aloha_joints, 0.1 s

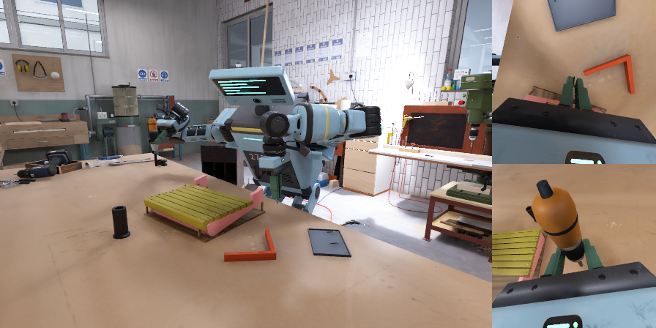R joints 89 76 -26 137 -117 78 47, 514 -328 988, 81 10 -57, 12 -99 0, 35. L joints 148 49 -107 92 -76 93 135, 555 317 884, -4 4 -100, 100 8 -4, 6. Torso joints 267. Base. Camera 1240 719 1153, -78 -59 -22, -60 80 0
[2.581, 0.862, -1.868, 1.606, -1.321, 1.623, 2.356, 0.05, 1.557, 1.318, -0.462, 2.384, -2.034, 1.362, 0.825, 0.31, 0.267, 0.000, 0.000, 0.000]

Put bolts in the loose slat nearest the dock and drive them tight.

[2.540, 0.886, -1.804, 1.630, -1.243, 1.535, 2.349, 0.00, 1.558, 1.318, -0.461, 2.385, -2.032, 1.363, 0.826, 0.00, 0.268, 0.000, 0.000, 0.000]
